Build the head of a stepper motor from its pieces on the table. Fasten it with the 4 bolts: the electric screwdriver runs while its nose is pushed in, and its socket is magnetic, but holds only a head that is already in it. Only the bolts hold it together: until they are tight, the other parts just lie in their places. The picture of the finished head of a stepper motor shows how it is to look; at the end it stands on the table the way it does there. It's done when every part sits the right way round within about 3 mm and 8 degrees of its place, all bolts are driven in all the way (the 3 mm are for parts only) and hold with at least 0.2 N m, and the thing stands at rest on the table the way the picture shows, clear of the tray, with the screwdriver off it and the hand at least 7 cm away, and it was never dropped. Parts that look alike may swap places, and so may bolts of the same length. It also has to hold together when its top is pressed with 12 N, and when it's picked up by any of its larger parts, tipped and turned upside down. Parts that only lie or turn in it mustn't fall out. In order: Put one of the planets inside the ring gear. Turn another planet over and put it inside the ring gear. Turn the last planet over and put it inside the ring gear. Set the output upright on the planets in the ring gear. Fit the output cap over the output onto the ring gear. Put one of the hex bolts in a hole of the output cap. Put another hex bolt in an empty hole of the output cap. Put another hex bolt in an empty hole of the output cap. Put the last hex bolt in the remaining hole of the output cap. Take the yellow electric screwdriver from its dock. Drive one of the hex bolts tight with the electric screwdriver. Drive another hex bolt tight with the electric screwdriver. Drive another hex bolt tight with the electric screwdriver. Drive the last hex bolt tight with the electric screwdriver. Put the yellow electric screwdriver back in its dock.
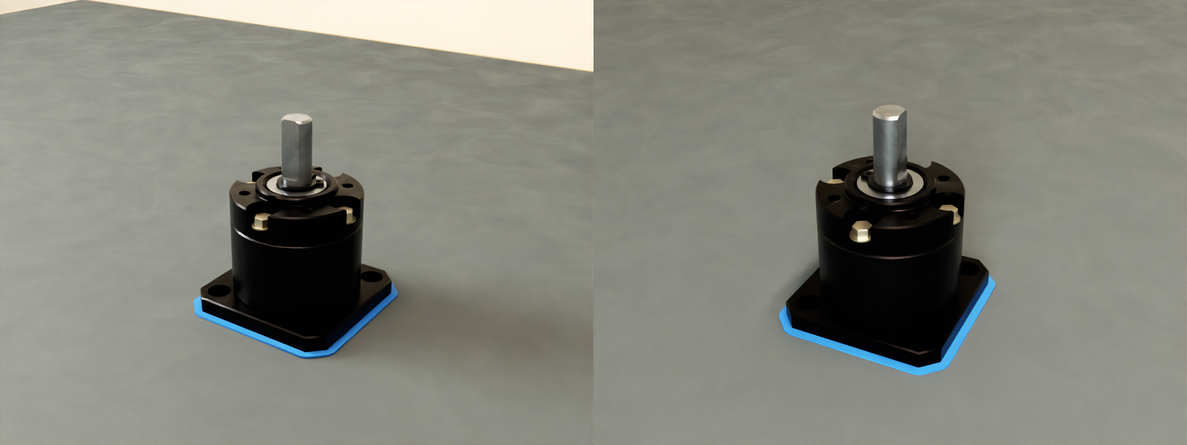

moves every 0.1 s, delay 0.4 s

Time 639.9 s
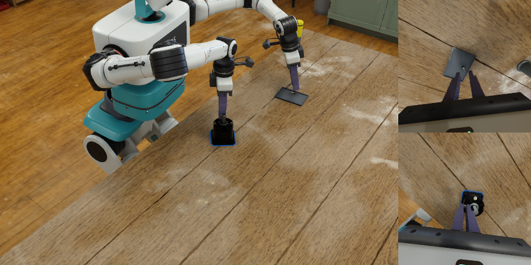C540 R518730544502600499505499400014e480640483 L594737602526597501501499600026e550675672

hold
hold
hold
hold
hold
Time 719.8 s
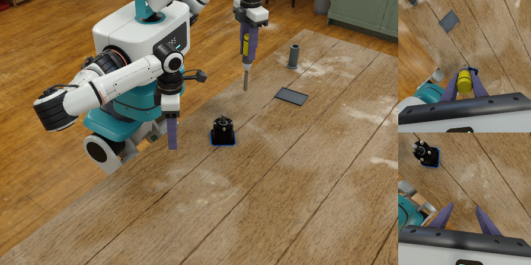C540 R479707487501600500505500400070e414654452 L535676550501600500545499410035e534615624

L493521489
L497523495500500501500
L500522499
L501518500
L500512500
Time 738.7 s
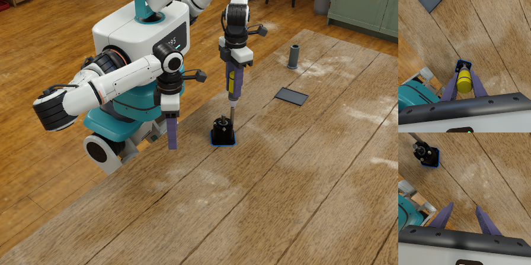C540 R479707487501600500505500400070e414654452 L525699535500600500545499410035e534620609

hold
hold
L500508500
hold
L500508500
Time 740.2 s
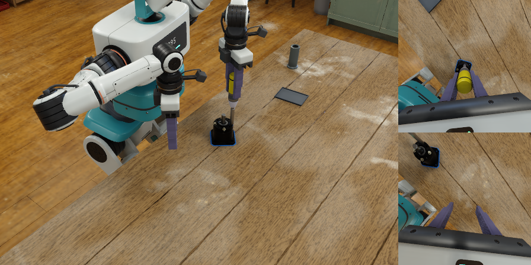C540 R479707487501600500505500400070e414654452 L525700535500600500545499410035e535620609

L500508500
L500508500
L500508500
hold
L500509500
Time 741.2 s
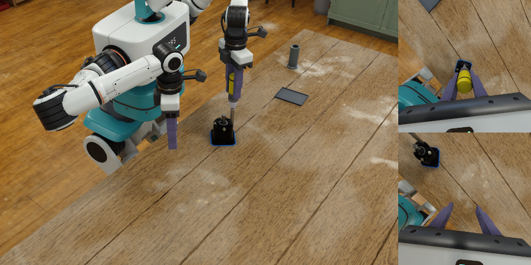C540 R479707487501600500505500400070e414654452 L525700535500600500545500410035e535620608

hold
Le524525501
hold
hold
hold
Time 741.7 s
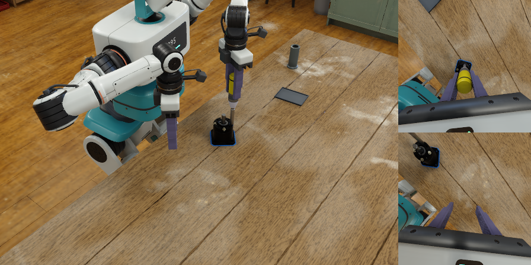C540 R479707487501600500505500400070e414654452 L525700535500600500545500410035e535620608

hold
hold
hold
hold
hold
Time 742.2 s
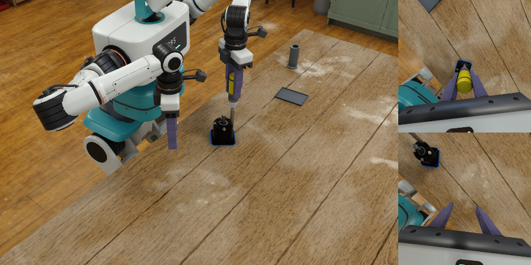C540 R479707487501600500505500400070e414654452 L525700535500600500545499410035e540626609

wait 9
L500507500
L500502500
L500496501
L500491500499500499500
L499488501
L496484503500500499500
L492488508
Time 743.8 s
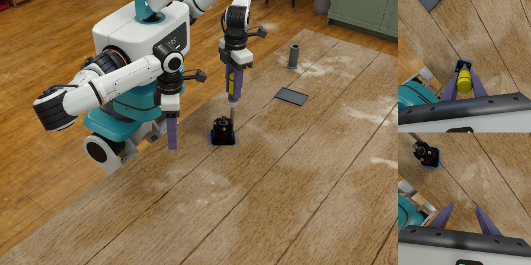C540 R479707487501600500505500400070e414654452 L525699535500600500544500410035e540626609

L487495513
L482499514
L478501506
L477502497
L481502490
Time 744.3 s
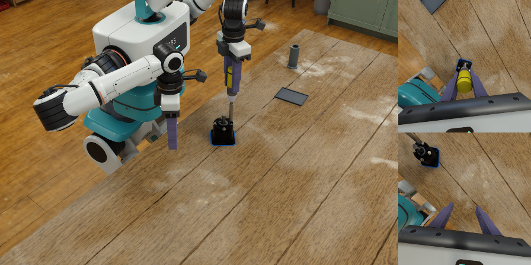C540 R479707487501600500505500400070e414654452 L523694538501600499544498410035e538623612

L486502486
L491502488
L494501493
L497500497
hold
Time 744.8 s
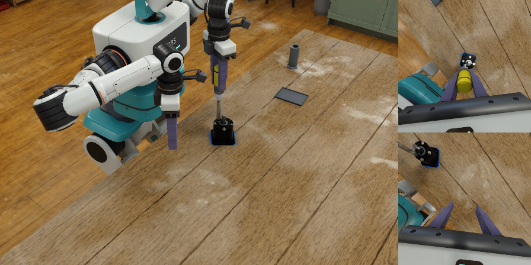C540 R479707487501600500505500400070e414654452 L512695537502600499544499410035e535621608

L500499500
hold
hold
hold
hold
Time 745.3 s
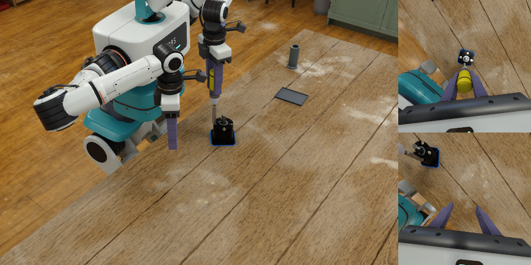C540 R479707487501600500505500400070e414654452 L510696535501600499544499410035e534621606

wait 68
L501500501
L502500501
L502500501
hold
hold
hold
hold
hold
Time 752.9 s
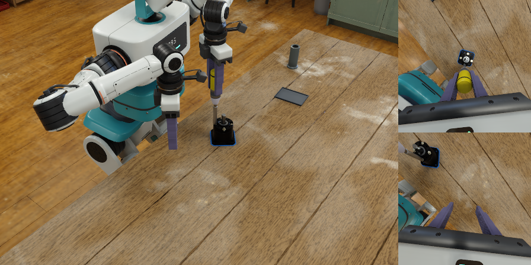C540 R479707487501600500505500400070e414654452 L511696535501600499544499410035e534621606

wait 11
L501501500
L501504500
L500506500
L500507500
L500505500
L500506500
L500506500
L501507500
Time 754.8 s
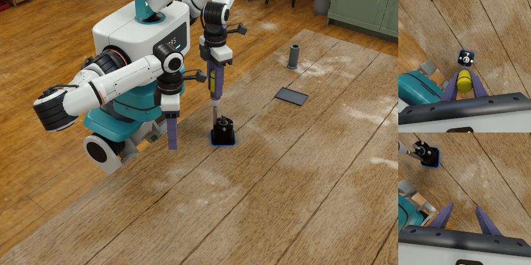C540 R479707487501600500505500400070e414654452 L511698535501600499544499410035e535622606

L501507500
L501508500
hold
hold
hold
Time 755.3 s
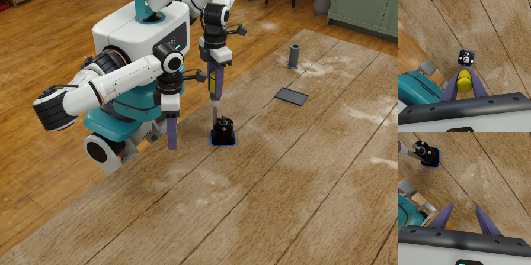C540 R479707487501600500505500400070e414654452 L511698535501600499544499410035e535622606

L500508500
hold
hold
L501508500
hold
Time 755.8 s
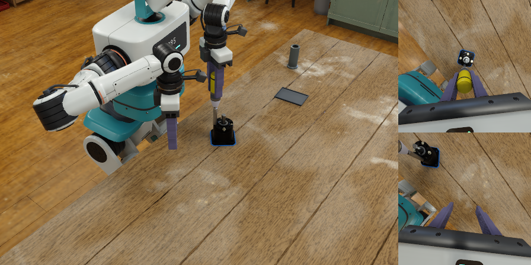C540 R479707487501600500505500400070e414654452 L511699535501600499545499410035e535622606

L501508500
hold
L501508501
hold
L500509500
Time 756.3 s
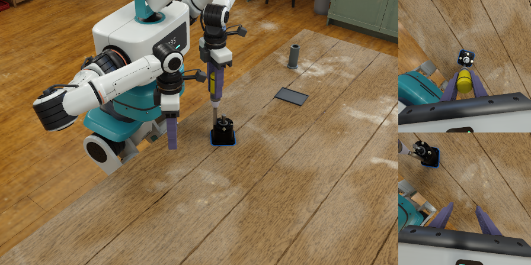C540 R479707487501600500505500400070e414654452 L511699535501600499544499410035e535622605

hold
hold
hold
hold
L501508500
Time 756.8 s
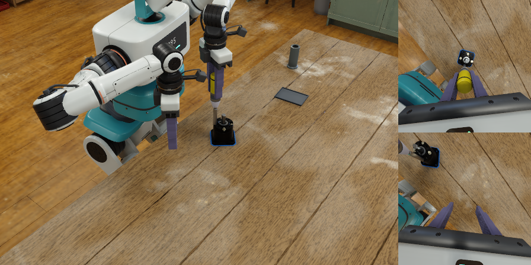C540 R479707487501600500505500400070e414654452 L510699535501600499545499410035e535622605

L501508500
L501509501
hold
hold
L500508500
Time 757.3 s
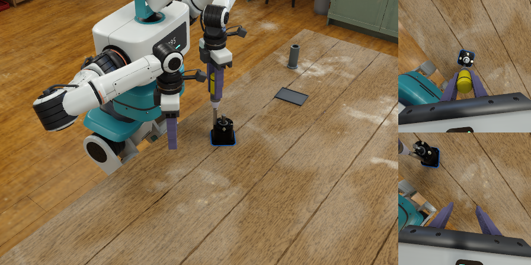C540 R479707487501600500505500400070e414654452 L511700535501600499544499410035e535622605

hold
hold
hold
hold
hold
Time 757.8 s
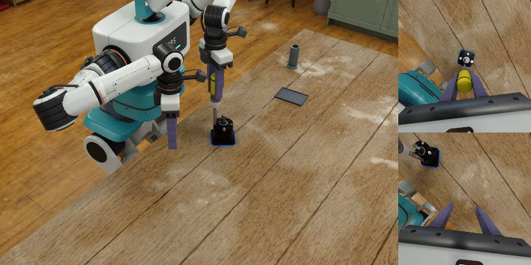C540 R479707487501600500505500400070e414654452 L511700535501600499545499411035e535622605

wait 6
Le511512498
hold
L501508501
hold
hold
hold
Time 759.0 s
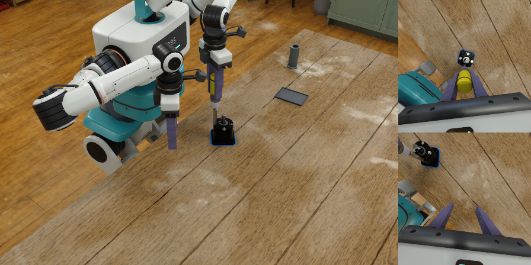C540 R479707487501600500505500400070e414654452 L511700535501600499545499410035e537625605

hold
hold
hold
hold
hold
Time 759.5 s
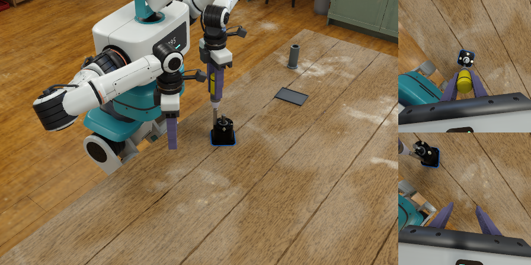C540 R479707487501600500505500400070e414654452 L511700535501600499545498410035e538625605

hold
hold
hold
hold
hold
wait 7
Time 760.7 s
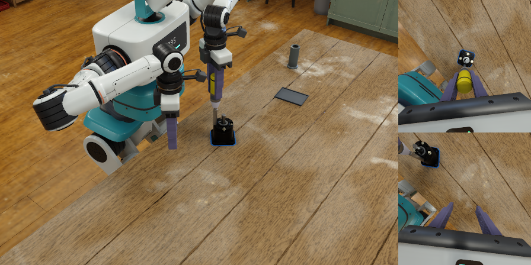C540 R479707487501600500505500400070e414654452 L511700535501600499545498410035e538625605

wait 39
L500505500
L501500500
L500494500
L500489500
L502486498
L506487494500500499500
L510493490
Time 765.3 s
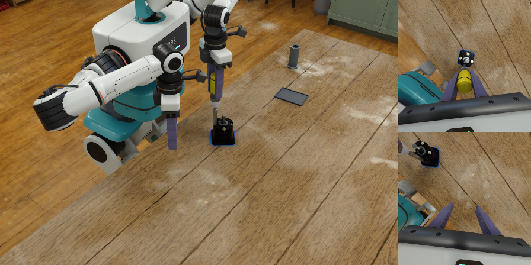C540 R479707487501600500505500400070e414654452 L511699535501600499544499410035e537625605

L514499486
L514503486
L511503490500500500500
L506501494
hold
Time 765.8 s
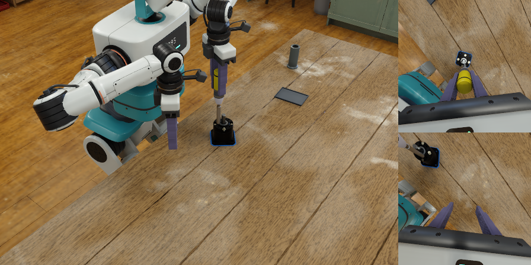C540 R479707487501600500505500400070e414654452 L515695531502600500544499410035e536625603

hold
hold
hold
hold
hold
hold
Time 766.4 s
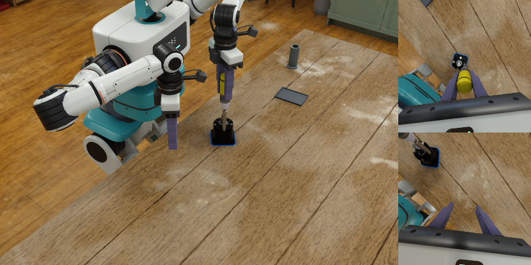C540 R479707487501600500505500400070e414654452 L518696528502600500544499410035e537626601

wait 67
L500501500
L500503500
L500505500
L500506500
L500508500
L501507500
L501506500
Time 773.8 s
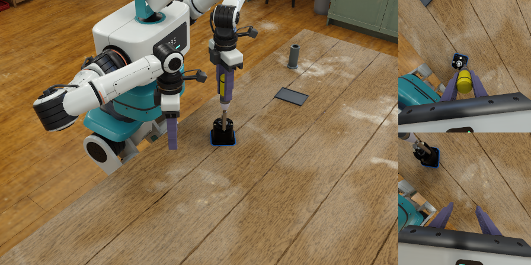C540 R479707487501600500505500400070e414654452 L518696528502600500544499410035e537627600

L500507500
L500506500
L501506500
L501506500
L501507500
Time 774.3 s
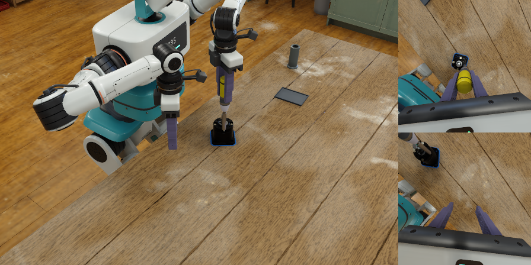C540 R479707487501600500505500400070e414654452 L518698528501600500544499410035e537627600

hold
L501508500
hold
L501508500
hold
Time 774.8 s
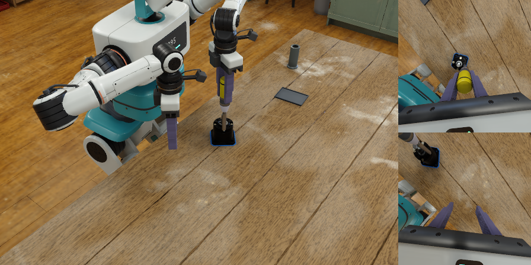C540 R479707487501600500505500400070e414654452 L518699528502600500544499410035e537628600

hold
L501508500
hold
L501508500
hold
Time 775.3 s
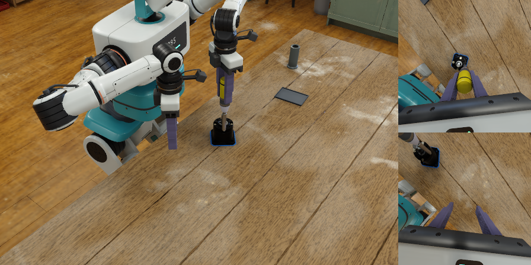C540 R479707487501600500505500400070e414654452 L518699528501600500544499410035e538628600

L500508500
hold
L501508500
L501508500
hold
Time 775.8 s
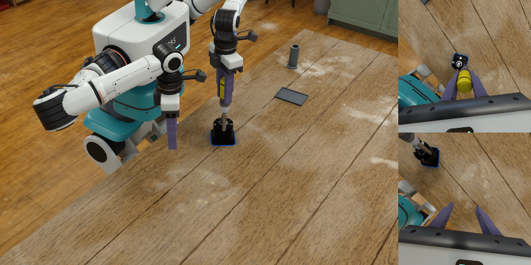C540 R479707487501600500505500400070e414654452 L518699528501600500544499410035e538628600

hold
L501508500
hold
hold
L501508500
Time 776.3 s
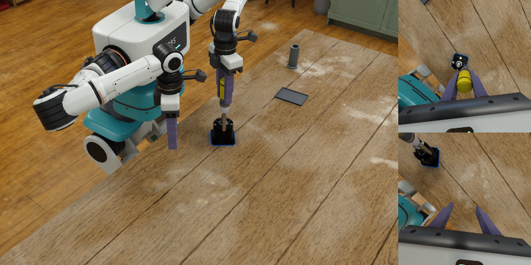C540 R479707487501600500505500400070e414654452 L518700528502600500544499410035e538628600

hold
hold
hold
L500508500
hold
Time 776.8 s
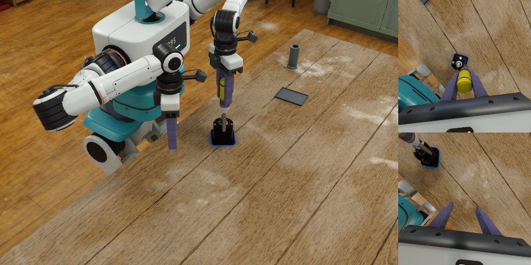C540 R479707487501600500505500400070e414654452 L518700528501600500544499410035e538628600

hold
hold
hold
hold
hold
hold
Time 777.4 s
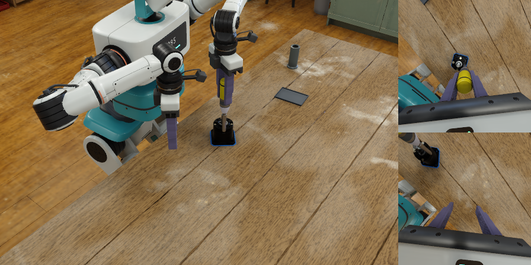C540 R479707487501600500505500400070e414654452 L518700528502600500544499410034e538628600

hold
Le510514498
hold
hold
hold
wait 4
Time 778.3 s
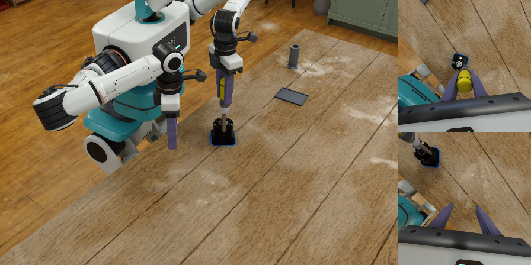C540 R479707487501600500505500400070e414654452 L518700528502600500544499410034e540631600

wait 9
L501507500
L501502500
L501497500
L500492500
L500489501
L497484503500500500500
L493486505
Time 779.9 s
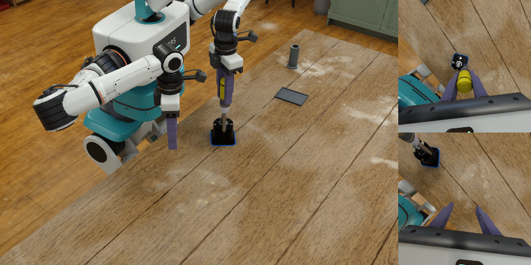C540 R479707487501600500505500400070e414654452 L518699528501600500544499410034e540631600

L488493510
L484498515
L489501520
L499502522
L508503519
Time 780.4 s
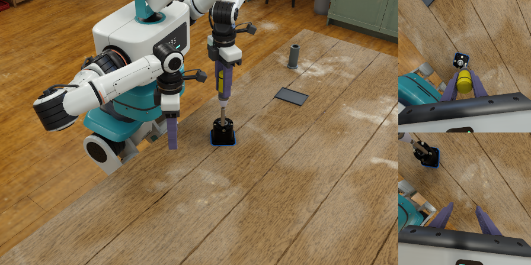C540 R479707487501600500505500400070e414654452 L515694530501600500544499410034e539628602

L513503515
L512502510
L508501507
L504500503
hold
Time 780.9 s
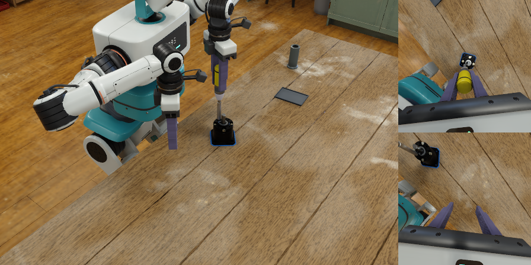C540 R479707487501600500505500400070e414654452 L515695540501600499544499410034e542627611

L500499500
hold
hold
hold
hold
hold
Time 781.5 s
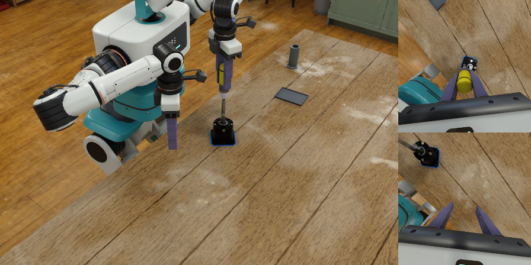C540 R479707487501600500505500400070e414654452 L518696542501600500544499410034e543628613

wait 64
L500500500
L500502500
L500505500
L500506500
L500507500
L500507500
L500507501
L501507501
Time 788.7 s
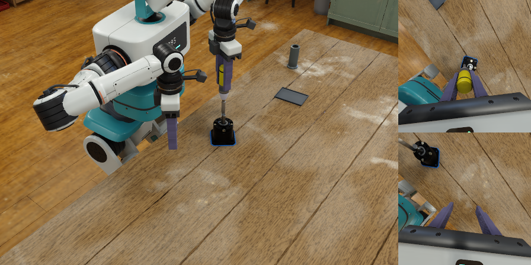C540 R479707487501600500505500400070e414654452 L518697542501600499544499410034e544628613

L502508501
hold
L501508500
hold
L501506500
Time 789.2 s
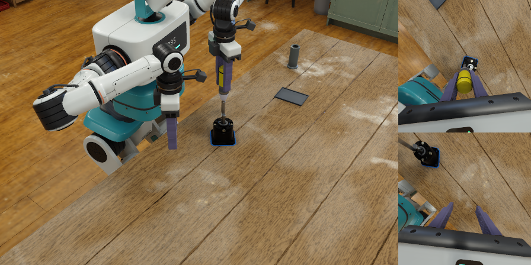C540 R479707487501600500505500400070e414654452 L517697542501600499544499410034e544629613

L501506500
L501507500
L501507500
L501508500
hold
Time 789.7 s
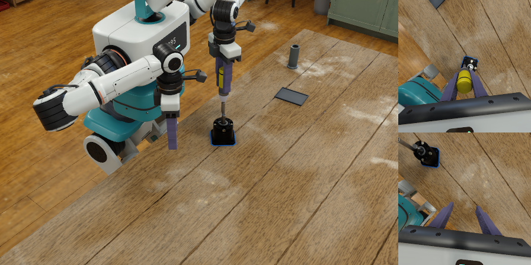C540 R479707487501600500505500400070e414654452 L518699542501600500544499410034e544629612

L501508500
L500509501
hold
L501508500
L501508500
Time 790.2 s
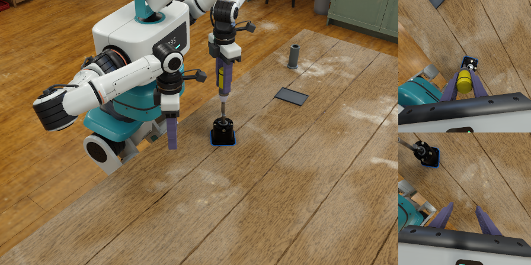C540 R479707487501600500505500400070e414654452 L518699542501600500544499410034e544629612

hold
hold
L501508500
L501508500
hold
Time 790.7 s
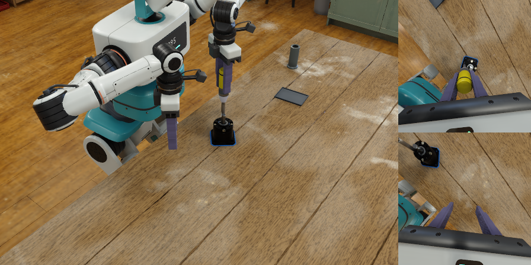C540 R479707487501600500505500400070e414654452 L518699542501600500544499410034e544629612

hold
L501508500
hold
L501508500
hold
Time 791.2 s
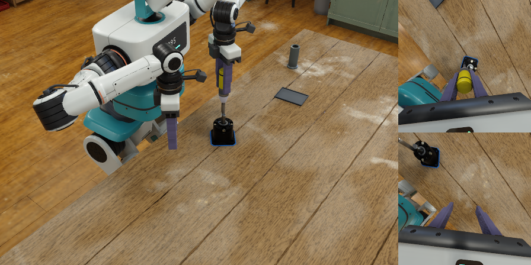C540 R479707487501600500505500400070e414654452 L518700542501600500544499410034e544629612

L501508500
hold
L500508501
L500508501
hold
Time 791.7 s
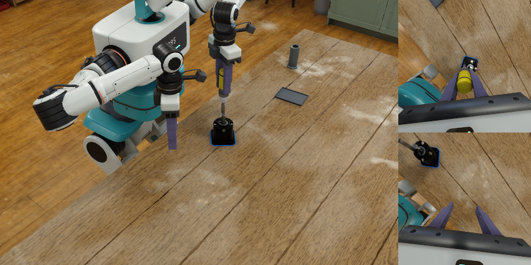C540 R479707487501600500505500400070e414654452 L518700542501600500544499410034e544630612

L501509500
hold
hold
hold
hold
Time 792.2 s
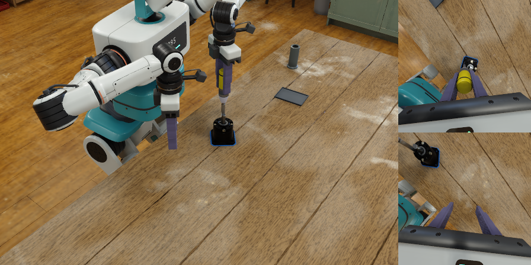C540 R479707487501600500505500400070e414654452 L518700542501600500544499410034e544630612

hold
hold
Le512518497
hold
hold
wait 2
